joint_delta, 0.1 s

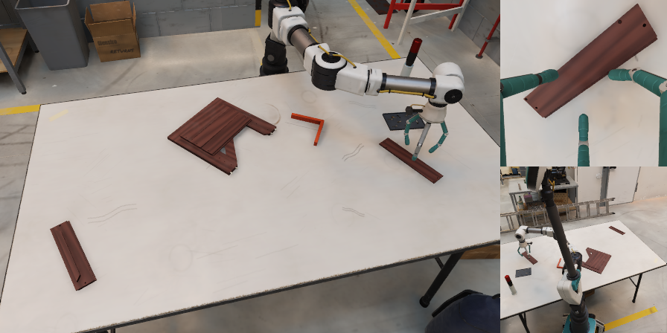R joints 102 55 -89 65 -95 90 109, 684 -433 808, 4 -8 -100, 17 98 -7, 80, tips 0 -46 200, 40 23 199, -40 23 199. Torso joints 206. Base. Camera 456 -1519 1783, -23 61 -76, 93 36 1

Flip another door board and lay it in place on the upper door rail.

R493478508454519526657486t500504500i494497500m506497499 B500500500
